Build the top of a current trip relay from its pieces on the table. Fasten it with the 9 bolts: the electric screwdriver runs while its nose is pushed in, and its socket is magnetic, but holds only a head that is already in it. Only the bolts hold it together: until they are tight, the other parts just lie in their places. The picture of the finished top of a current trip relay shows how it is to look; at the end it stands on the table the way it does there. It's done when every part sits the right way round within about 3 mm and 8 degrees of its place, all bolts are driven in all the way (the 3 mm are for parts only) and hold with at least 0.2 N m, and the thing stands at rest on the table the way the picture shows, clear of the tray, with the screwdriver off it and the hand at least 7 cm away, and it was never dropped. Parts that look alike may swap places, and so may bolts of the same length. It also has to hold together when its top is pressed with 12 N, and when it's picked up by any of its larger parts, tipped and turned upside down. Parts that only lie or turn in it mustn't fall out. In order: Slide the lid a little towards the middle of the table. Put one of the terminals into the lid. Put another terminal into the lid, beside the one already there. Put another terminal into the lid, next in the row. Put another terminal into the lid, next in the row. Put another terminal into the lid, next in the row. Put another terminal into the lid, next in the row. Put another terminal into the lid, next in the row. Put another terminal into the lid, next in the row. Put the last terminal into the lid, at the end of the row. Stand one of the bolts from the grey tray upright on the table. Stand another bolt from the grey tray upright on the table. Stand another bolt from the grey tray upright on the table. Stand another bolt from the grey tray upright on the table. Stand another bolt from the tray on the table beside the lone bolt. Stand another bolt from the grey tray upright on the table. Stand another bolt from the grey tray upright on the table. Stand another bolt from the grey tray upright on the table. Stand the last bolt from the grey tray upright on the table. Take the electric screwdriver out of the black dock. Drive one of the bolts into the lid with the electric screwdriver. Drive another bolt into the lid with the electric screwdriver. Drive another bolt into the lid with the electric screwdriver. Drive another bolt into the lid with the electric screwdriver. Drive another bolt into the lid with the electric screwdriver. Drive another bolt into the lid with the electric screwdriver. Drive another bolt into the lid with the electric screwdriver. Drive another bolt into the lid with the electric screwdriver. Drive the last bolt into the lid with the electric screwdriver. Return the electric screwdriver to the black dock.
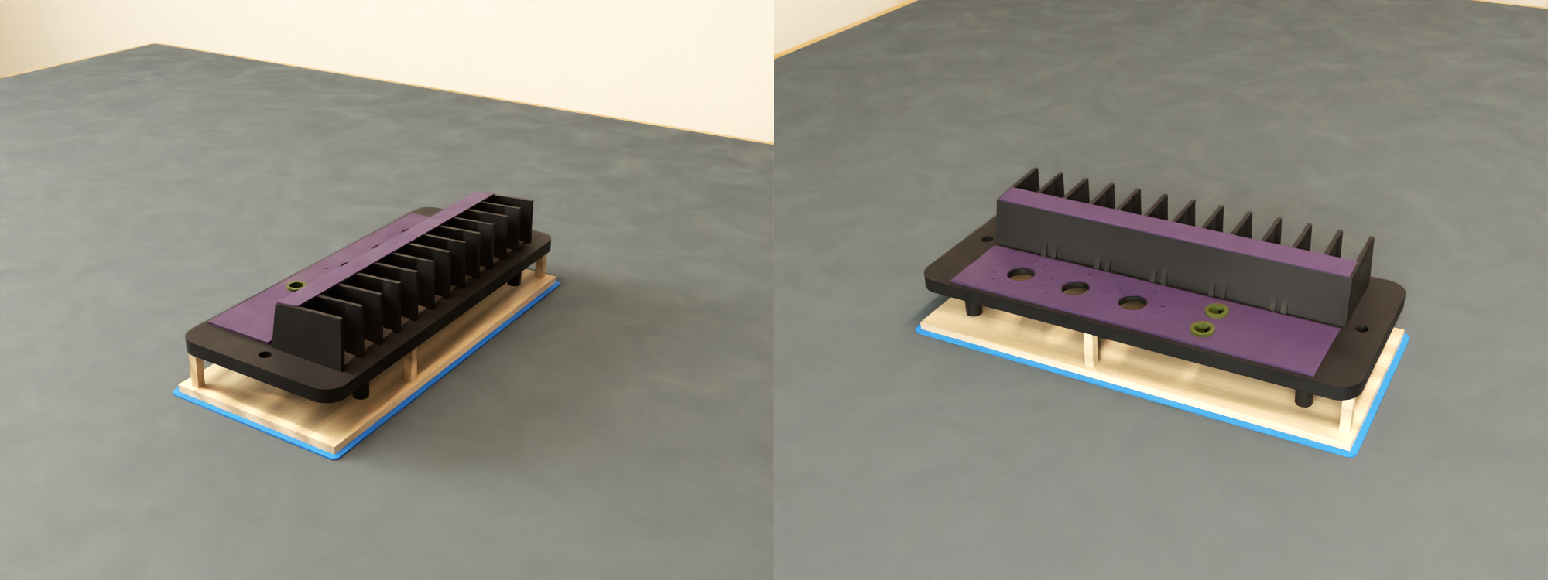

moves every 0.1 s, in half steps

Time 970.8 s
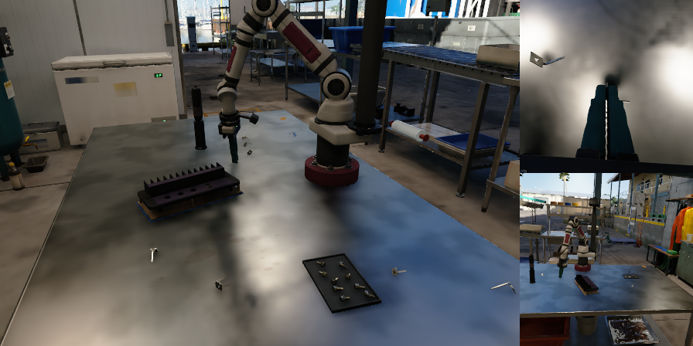C523 R474616548504598517476518404002

hold
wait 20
R500500500500500500514
R500500500500500500508
hold
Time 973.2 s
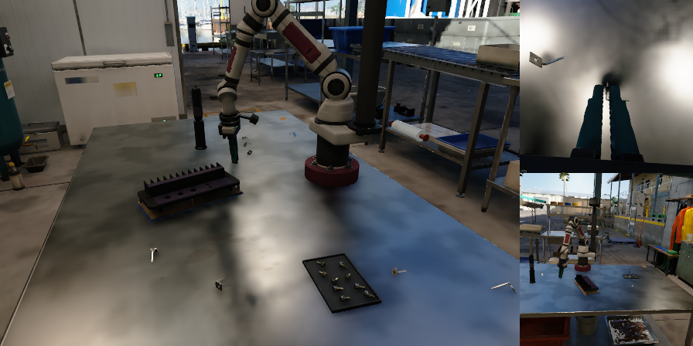C523 R474616548504598517476518404014

hold
hold
hold
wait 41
R500494500
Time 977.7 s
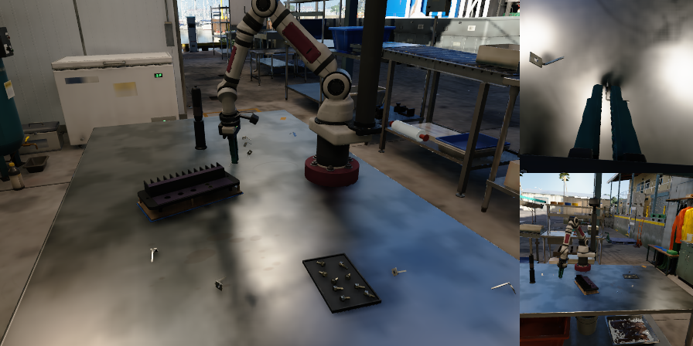C523 R474616548504598517476518404009

R500486500500500498503
R500482500498502492500
R502480500495504484500
R500486500495504474500
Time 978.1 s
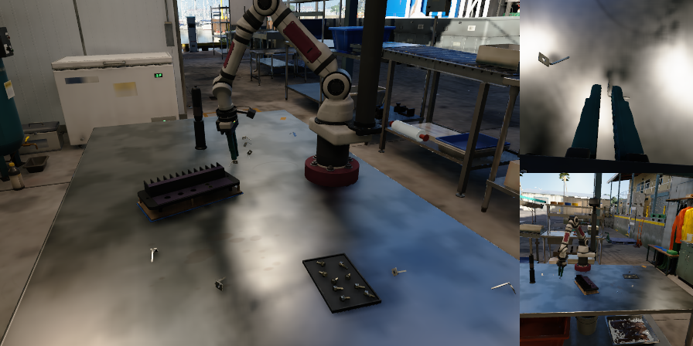C523 R474612548512598515476518405012

R498492500493506466500
R500496498491506464500
R500496498491506464500
R498496500493506464500
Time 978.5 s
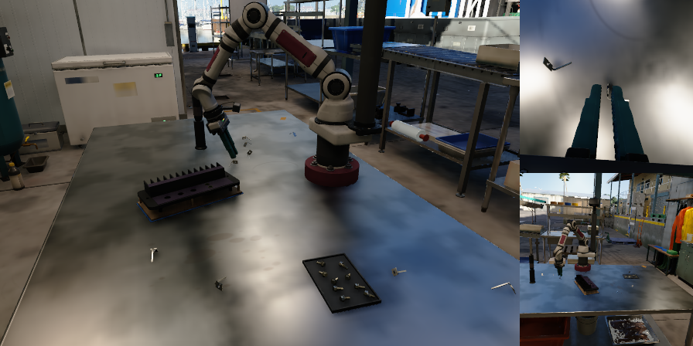C523 R473611548538592507476518404012

R498498500493508464500
R500500500493506466500
R500504500493504472500
R500510500495504482500
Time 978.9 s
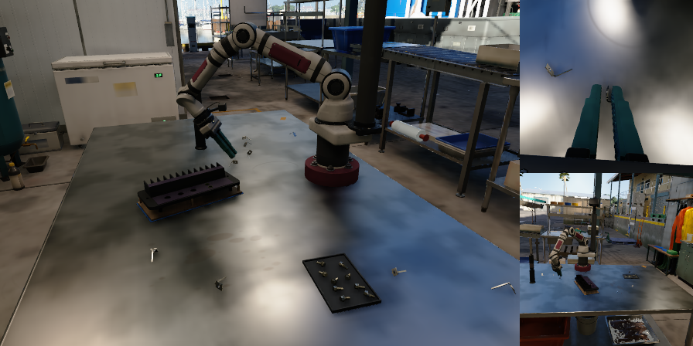C523 R473611548558581501477518404012

R500516500498502490500
R500516500
R500512500
R500508500
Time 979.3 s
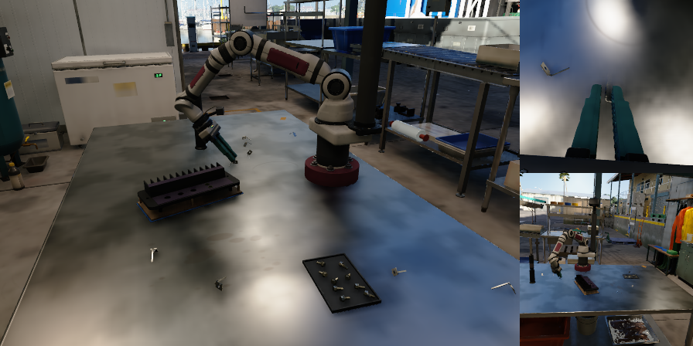C523 R473614548561579500477518404012

R500508500
R500506500
R500504500
hold
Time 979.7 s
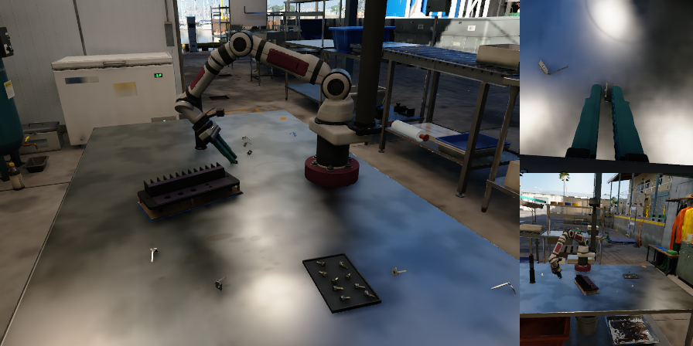C523 R473616548561580500477518404012

hold
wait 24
R500500500500500500488
hold
hold
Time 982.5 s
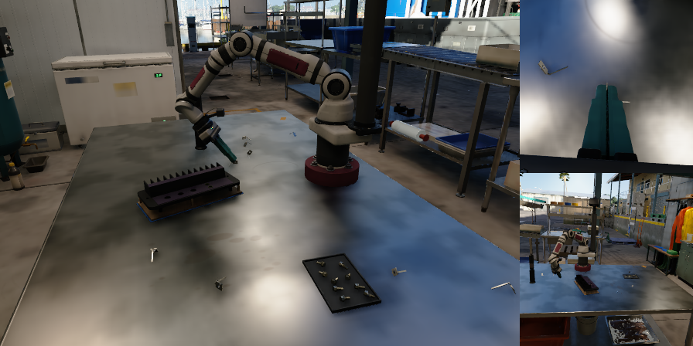C523 R473616548560580500477518404000

hold
hold
hold
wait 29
R500496500
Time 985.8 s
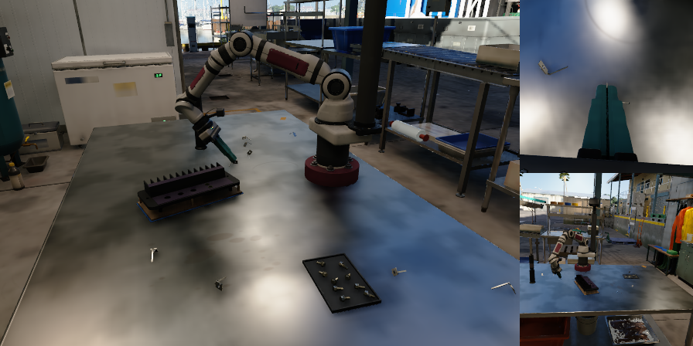C523 R473616548560580500477518404000

R500488500
R502482500504500504500
R502480500510498510500
R502484500517496517500
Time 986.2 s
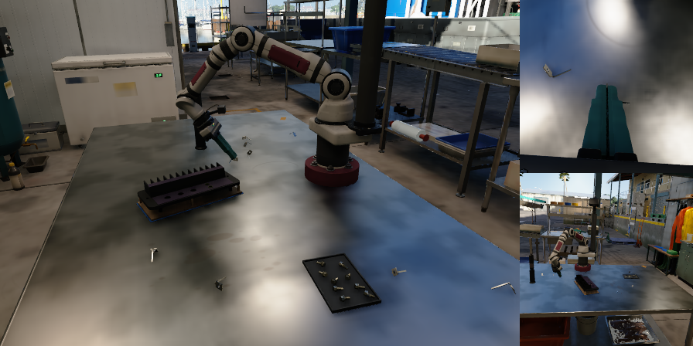C523 R473613548559581502476520405000

R500492500521494523500
R500498498523494527500
R502500496525494527500
R502500498525494527500
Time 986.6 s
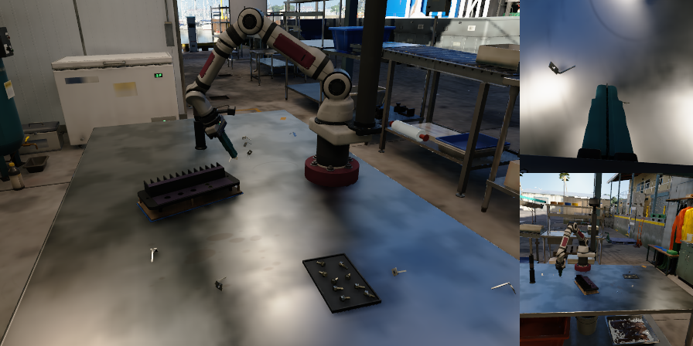C523 R474611547543589518476530408000

R502500498525494525500
R502500498525494525500
R502500498525494527500
R502500498525494527500
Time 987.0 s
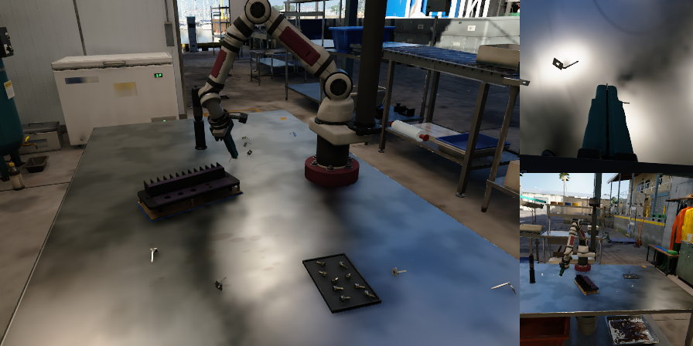C523 R474612547521590539473544414000

R502500498525494527500
R502498498525494527500
R502498498523494527500
R502498498523494527500
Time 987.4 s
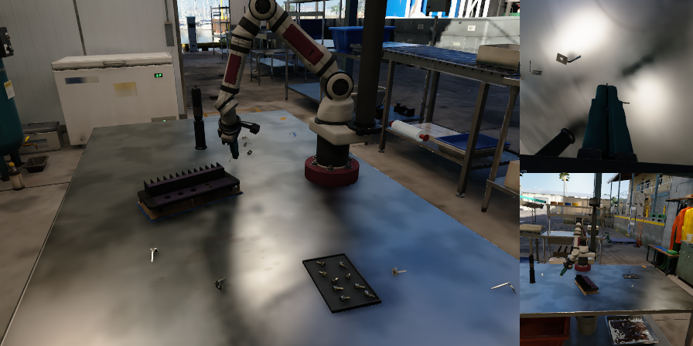C523 R475611546501583556467553422000

R502500498525494525500
R500502498523496525500
R500504500519496523500
R500508498513496516500
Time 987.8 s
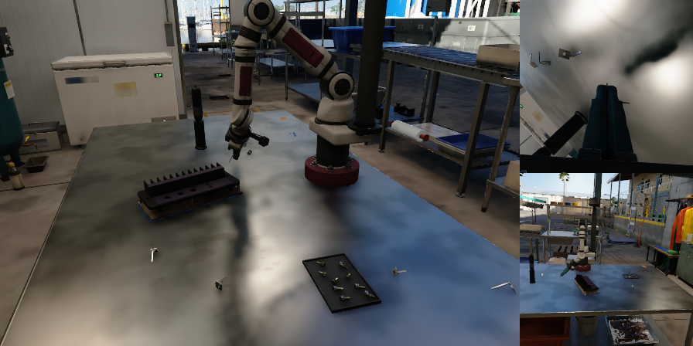C523 R475612545484571568460559430000

R502512498508498510500
R500512500
R500512500
R500508500
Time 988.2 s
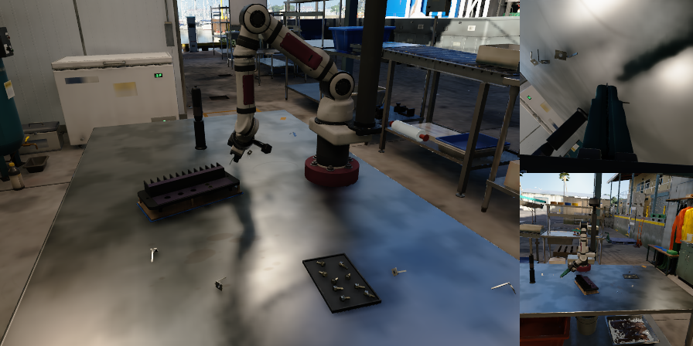C523 R476614545481568571458560432000

R500506500
R500504500
R500504500
hold
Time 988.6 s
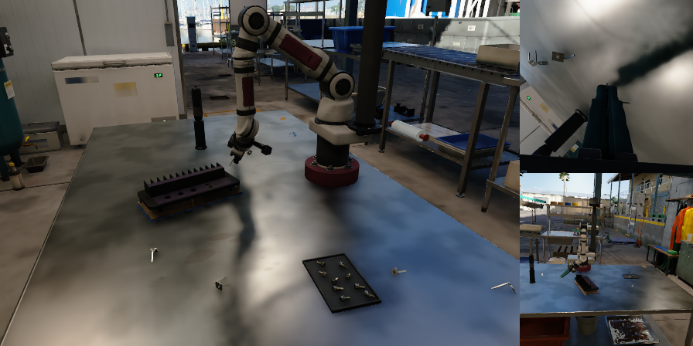C523 R476615545481568571458559431000

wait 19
R500500500500500500514
R500500500500500500509
hold
hold
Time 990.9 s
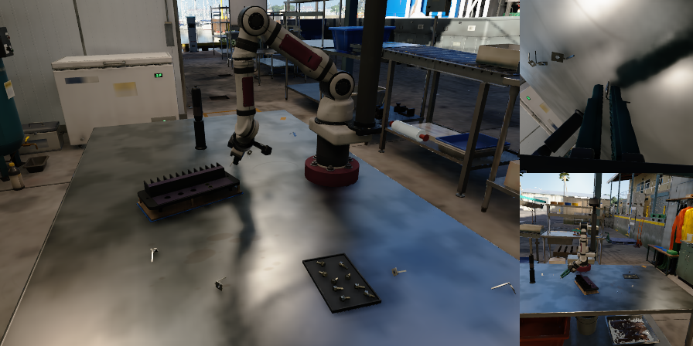C523 R476616545481568571458559431008

hold
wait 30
R500498500
R502494496
R504486490500502500513
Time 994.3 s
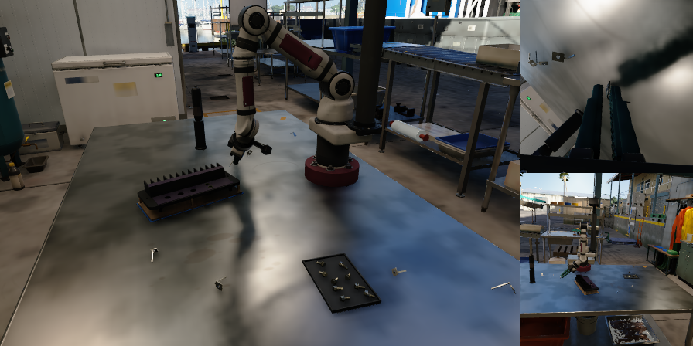C523 R476615545481568571458559431008

R503480486498506502500
R504480488492512504500
R502488494486522507500
R502496498482528509500
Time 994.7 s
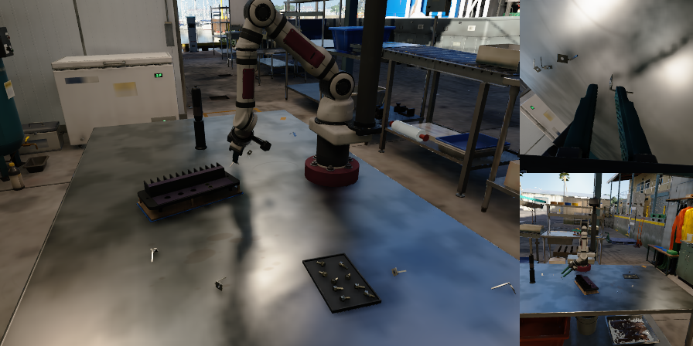C523 R476611543485571568450554433021

R500498502482530509500
R500500504482530509500
R500500504482530509500
R502500504482530509500
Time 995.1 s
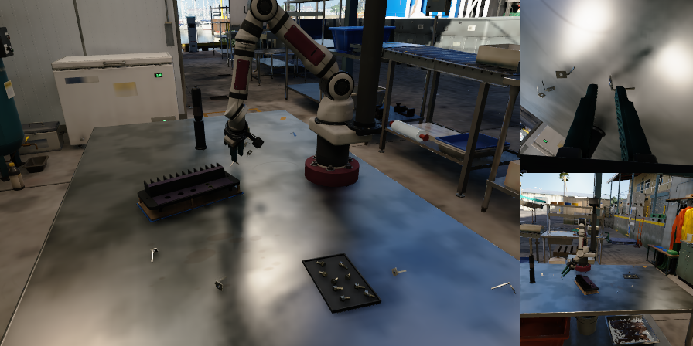C523 R476611543495579560432542440021

R500498504480530509500
R500498502480530509500
R500500502482530509500
R500500502482530509500
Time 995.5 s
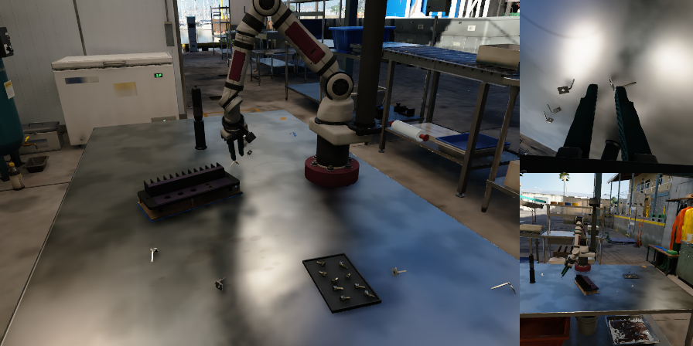C523 R476611544502587549417529452021

R498500504482530509500
R498500504482530509500
R500500504482530509500
R500500502482530509500
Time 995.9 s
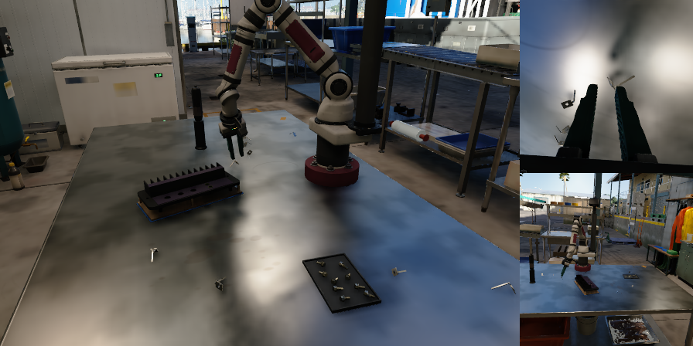C523 R476611545505593536407518469021

R500500502482530509500
R502500504482530509500
R502500504480530509500
R500500502480530509500
